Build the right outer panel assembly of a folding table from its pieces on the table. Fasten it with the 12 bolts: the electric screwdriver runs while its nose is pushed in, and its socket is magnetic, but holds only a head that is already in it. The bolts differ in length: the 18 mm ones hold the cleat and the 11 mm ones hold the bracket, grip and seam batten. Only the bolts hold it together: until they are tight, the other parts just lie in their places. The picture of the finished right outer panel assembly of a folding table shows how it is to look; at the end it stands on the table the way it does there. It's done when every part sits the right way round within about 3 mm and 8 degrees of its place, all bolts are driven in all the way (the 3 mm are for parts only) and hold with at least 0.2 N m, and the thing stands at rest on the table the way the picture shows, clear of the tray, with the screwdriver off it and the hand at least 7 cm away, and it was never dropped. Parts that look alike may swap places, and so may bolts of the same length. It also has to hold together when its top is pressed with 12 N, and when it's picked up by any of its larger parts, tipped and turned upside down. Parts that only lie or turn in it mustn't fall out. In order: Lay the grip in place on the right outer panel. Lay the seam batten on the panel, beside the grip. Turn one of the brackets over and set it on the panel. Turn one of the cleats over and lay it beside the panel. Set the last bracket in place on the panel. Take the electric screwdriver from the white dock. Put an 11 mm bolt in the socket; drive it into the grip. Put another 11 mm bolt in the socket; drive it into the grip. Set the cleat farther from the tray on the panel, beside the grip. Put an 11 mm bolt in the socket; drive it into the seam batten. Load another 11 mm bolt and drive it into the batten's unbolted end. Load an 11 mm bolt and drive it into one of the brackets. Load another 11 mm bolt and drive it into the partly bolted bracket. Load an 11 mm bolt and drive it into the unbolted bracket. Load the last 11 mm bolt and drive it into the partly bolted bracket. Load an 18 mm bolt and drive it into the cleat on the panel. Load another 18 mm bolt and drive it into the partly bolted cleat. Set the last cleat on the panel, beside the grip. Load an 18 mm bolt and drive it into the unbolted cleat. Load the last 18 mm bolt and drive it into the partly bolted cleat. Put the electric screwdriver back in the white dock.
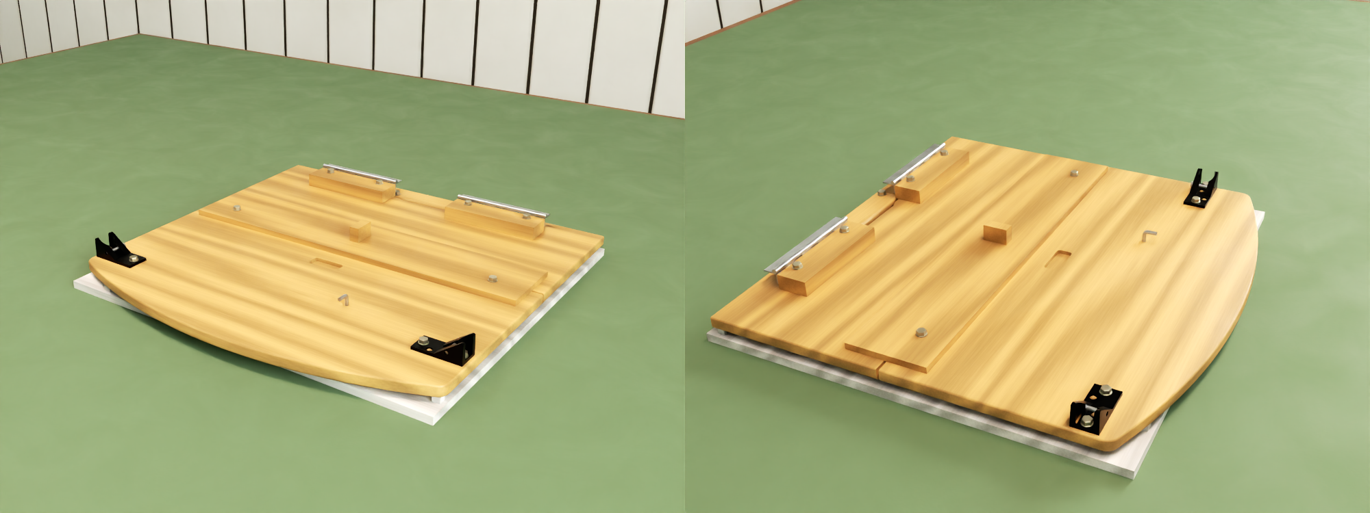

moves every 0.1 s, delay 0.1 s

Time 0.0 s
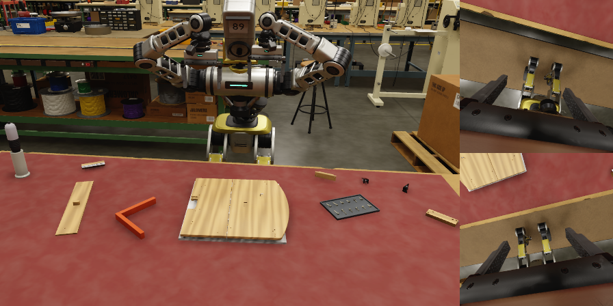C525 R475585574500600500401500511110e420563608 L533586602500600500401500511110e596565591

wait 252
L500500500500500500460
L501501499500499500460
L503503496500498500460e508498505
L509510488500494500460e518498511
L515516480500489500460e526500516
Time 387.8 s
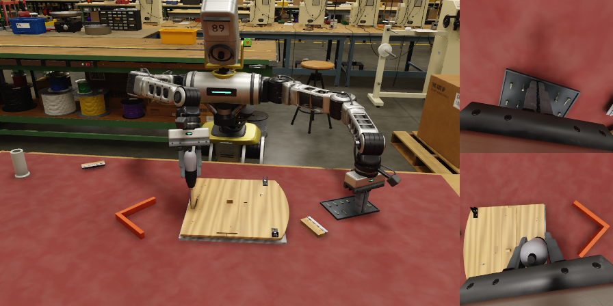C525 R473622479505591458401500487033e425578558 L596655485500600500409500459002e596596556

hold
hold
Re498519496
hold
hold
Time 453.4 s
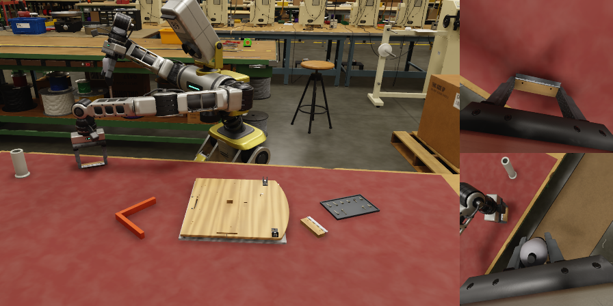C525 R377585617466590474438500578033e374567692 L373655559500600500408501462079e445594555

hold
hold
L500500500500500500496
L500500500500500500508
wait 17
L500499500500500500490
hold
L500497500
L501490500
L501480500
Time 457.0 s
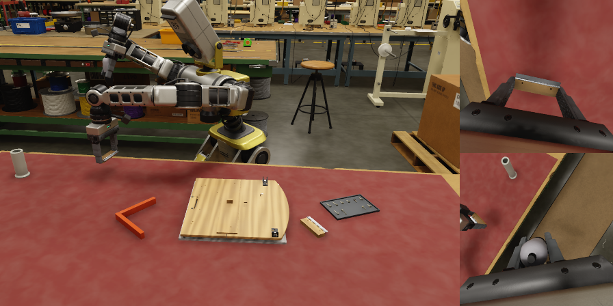C525 R376585617466590474438500578033e374567692 L396638539500600500478500403079e468580533

L540500465500452499500
L541500465500451499500
L540500466500451499500
L539501466500451500500
L538500466500451500500e536497492
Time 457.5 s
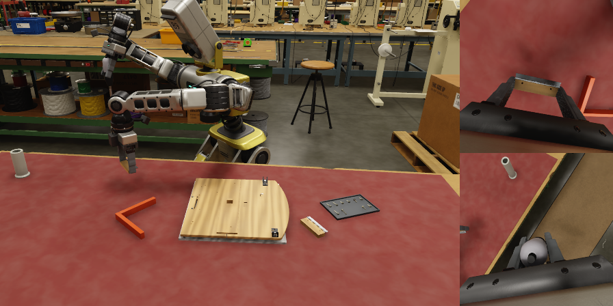C525 R377585617466590474438500578033e374567692 L418638521500600500563500422079e490579522

L539500465500452499500
L539499465500452499500
L539499466500452499500
L539499466500451500500
L540500464500451500500
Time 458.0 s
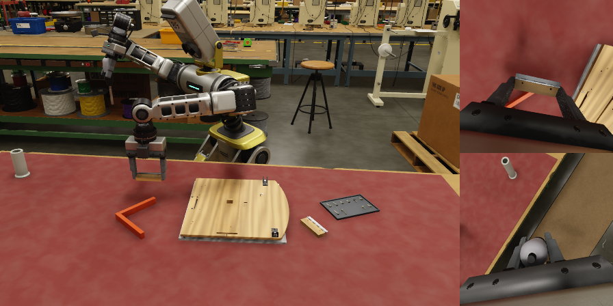C525 R376585617466590474438500578033e374567693 L440638502500600501600500502079e509579519

L541501464500452499500e527503501
L542502465500452499500
L541501465499452499500
L540501465500452499500
L535503469500457500500
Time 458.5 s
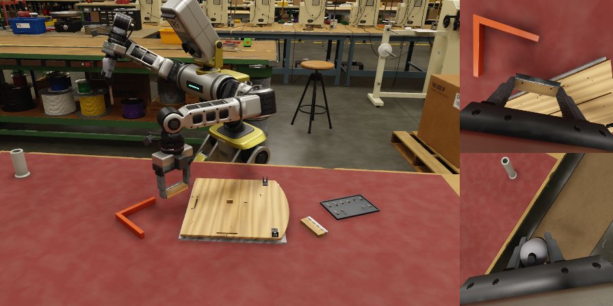C525 R377585617466590474438500578033e374567693 L462638484500600500560500580079e524582520

L528508474500464500500
L519513482499475499500
L510517490499487499500
L504514496500496500500
L501508499
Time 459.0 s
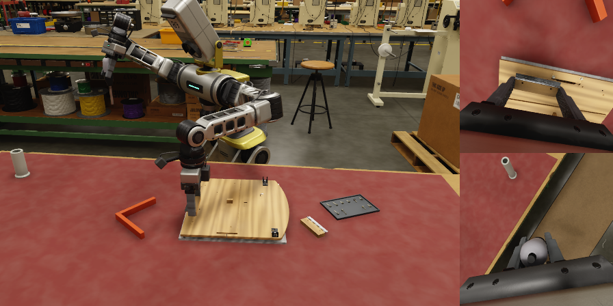C525 R376585617466590474438500578033e374567693 L475643472501600500506500600079e528586520

L500503500
hold
hold
hold
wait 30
L500502500499499500500
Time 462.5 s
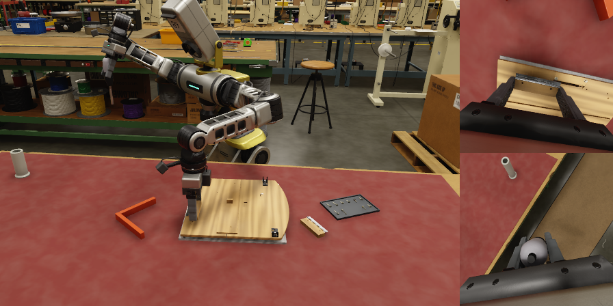C525 R377585617466590474438500578033e374567693 L476646472500600501506499600079e528586520

L500504500
L500507501
L499509501499500500500
L499508500
L500506500
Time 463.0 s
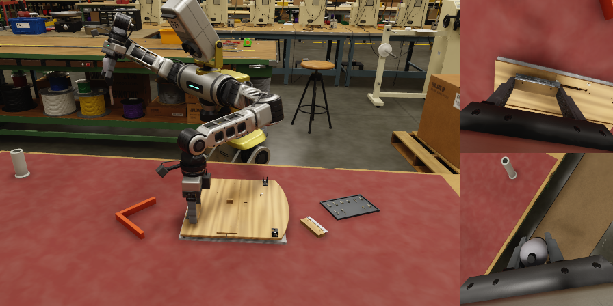C525 R377585617466590474438500578033e374567693 L475649472500600499505501600079e529587520

L500503500
L500502500
hold
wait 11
L501500500
L501500500500500500514
